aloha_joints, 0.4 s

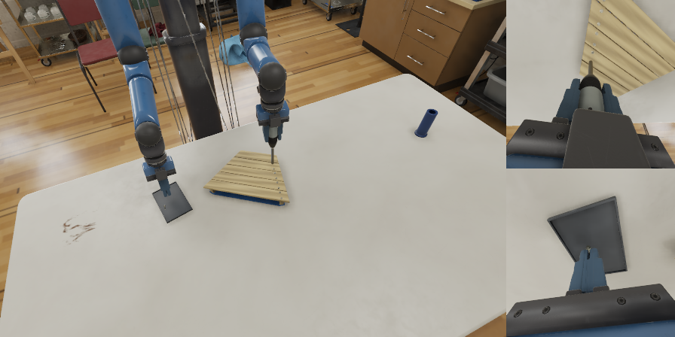R joints 5 -6 84 -4 -62 -7, 440 -263 46, 27 -9 -96, -4 99 -10, 2. L joints -13 8 94 0 -102 0, 475 127 179, 0 0 -100, -22 -98 0, 33. Torso joints 821. Base. Camera 1102 -160 832, -61 20 -76, 38 92 -6
[-0.221, 0.140, 1.642, -0.004, -1.785, 0.001, 0.35, 0.094, -0.103, 1.469, -0.069, -1.088, -0.127, 0.02, 0.821, 0.000, 0.000, 0.000]

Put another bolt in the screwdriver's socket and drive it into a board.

[-0.220, 0.141, 1.629, -0.002, -1.777, 0.000, 0.00, 0.032, -0.199, 1.527, -0.142, -0.886, -0.441, 0.00, 0.821, 0.000, 0.000, 0.000]
